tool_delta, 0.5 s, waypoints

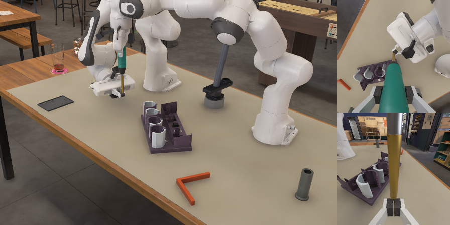R -187 770 1643, 57 22 -79, -81 -1 -59, 2. L -181 564 1635, 0 100 -1, 7 1 100, 36. Camera 888, 2 46 89, 100 -4 0

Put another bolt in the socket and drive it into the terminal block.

R501500500500500500499 L500500490499500477490
